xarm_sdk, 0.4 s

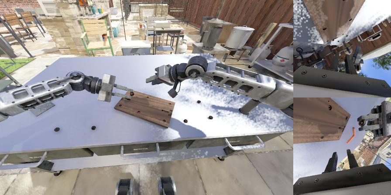R 513 -42 170, 47 66 -58, -32 74 59, 30. L 452 61 151, 2 -93 -37, 72 -24 65, 19. Base. Head -2 45. Camera 121 -3 452, 71 -3 -71, -4 -100 0
right.set_servo_cartesian([512.7, -41.9, 169.5, 134.7, 34.0, 173.9])
right.set_gripper_position(231)
left.set_servo_cartesian([452.1, 60.8, 150.5, 119.5, 42.0, 22.0])
left.set_gripper_position(148)
base.move(0.0, 0.0, 0.0)
head.move(-2.4, 44.9)

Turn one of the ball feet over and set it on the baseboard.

right.set_servo_cartesian([477.3, -7.5, 200.5, 119.8, 14.5, 160.4])
right.set_gripper_position(265)
left.set_servo_cartesian([470.4, 52.3, 165.5, 132.2, 69.9, 35.7])
left.set_gripper_position(117)
